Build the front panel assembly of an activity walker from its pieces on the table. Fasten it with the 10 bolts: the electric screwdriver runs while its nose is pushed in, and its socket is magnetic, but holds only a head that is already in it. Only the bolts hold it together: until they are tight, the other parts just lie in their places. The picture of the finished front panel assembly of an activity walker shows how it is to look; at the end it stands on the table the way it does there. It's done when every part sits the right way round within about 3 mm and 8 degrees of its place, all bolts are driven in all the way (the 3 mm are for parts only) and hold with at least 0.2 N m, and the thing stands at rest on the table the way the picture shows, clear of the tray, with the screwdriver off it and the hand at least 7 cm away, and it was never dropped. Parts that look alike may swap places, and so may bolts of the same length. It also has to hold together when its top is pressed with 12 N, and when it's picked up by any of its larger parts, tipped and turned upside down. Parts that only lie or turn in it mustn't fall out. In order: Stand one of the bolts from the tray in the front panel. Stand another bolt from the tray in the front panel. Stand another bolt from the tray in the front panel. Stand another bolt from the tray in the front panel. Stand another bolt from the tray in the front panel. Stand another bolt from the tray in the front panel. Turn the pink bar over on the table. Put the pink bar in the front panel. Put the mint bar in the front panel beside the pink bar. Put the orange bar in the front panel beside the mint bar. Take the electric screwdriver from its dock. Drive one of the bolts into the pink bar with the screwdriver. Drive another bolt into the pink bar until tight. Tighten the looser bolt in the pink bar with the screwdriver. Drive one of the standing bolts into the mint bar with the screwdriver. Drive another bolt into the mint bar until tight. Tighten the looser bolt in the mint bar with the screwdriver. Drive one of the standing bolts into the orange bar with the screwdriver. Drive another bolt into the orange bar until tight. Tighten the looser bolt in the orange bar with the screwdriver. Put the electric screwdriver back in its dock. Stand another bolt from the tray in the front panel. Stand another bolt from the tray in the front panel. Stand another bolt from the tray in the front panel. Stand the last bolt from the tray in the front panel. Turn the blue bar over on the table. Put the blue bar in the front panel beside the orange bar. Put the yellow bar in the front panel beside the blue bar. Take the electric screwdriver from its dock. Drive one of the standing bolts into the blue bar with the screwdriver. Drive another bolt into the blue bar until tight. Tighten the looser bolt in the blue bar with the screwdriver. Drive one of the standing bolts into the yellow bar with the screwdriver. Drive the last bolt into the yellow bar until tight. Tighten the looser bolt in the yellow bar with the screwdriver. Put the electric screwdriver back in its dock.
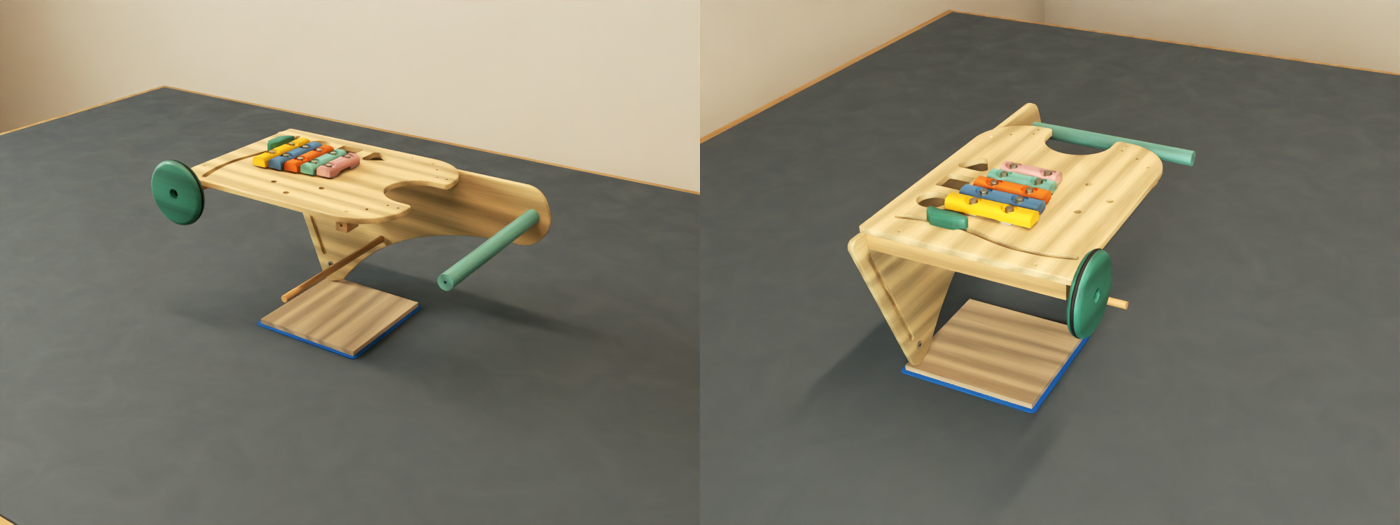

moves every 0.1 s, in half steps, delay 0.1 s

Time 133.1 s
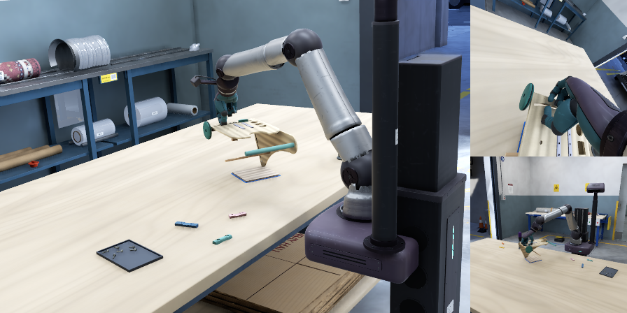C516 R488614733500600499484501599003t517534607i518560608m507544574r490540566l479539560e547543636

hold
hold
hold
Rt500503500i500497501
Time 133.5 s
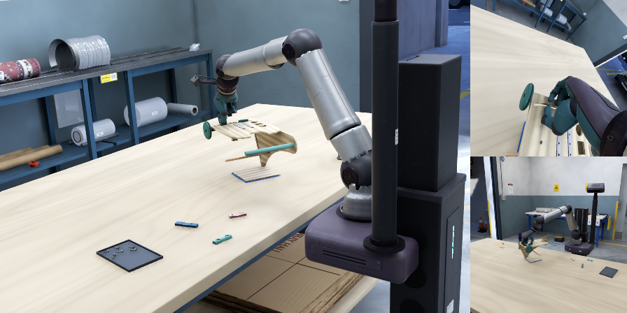C516 R488614733500600499484501599003t517534607i518560608m507544574r490540566l479539560e547543636

Rt500504500i500495501
R502502499t500504500i501495500
R502502499t500503500i501494500
hold
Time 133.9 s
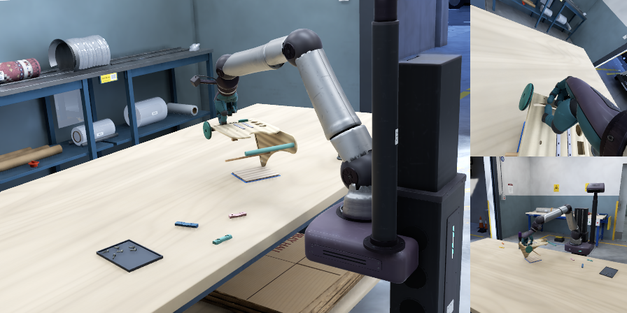C516 R488614733500600499484501599000t518538607i519554608m507544574r490540566l479539560e547543636

Ri500496500
Rt500503500
Rt500500499i500498499
Rt501507495i502493495m500500498r500500498l500500498
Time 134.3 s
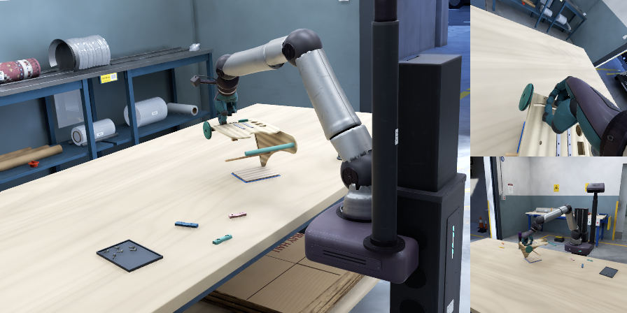C516 R488613733500600499484501599000t517539607i519552608m507544574r490540566l479539560e547543636

Rt502513491i503487491m500500497r500500497
Rt502516490i503485489m500500497l501500497
Rm500500497r500500497
Rm500500497r500500497l501501497
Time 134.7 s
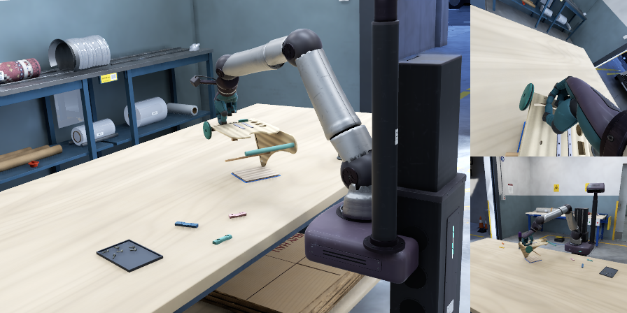C516 R488614733500600499483501599000t517539606i519552608m507544571r490540563l479539557e547543636

R503496501t503516490m500500497
R503488501m500500497r500500497l500500498
R502474499m500500497l500500498
R501458497m500500497r500501497l500500498
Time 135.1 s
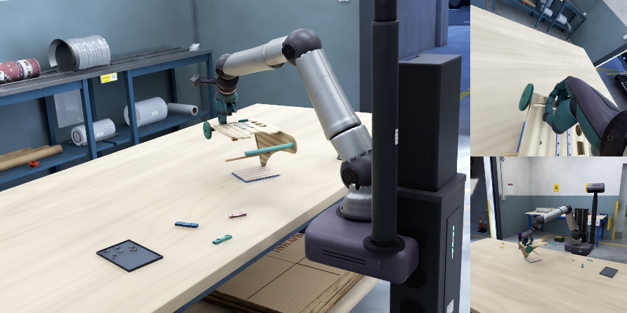C516 R488613733500600499484501599000t517540606i519552608m507544568r490540560l479540554e547543636

R501462497i504484489m500500497r500501497l500501498
Rm500500497
Rm500501498r500501498l500501499
Ri504485488m500501498l500501499
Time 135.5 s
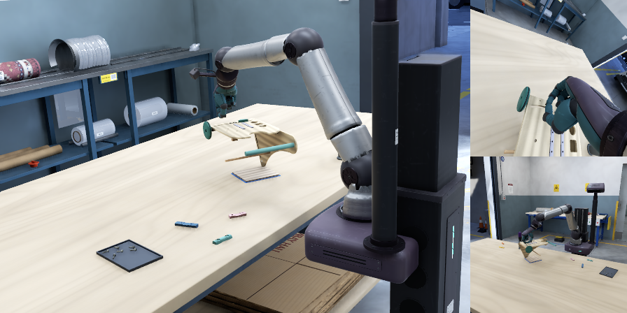C516 R488608733500600499484501599000t517539606i519551608m507544564r490541557l479541552e548543635

Rr500501499
R502498499r499502499
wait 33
Rt504516490
hold
hold
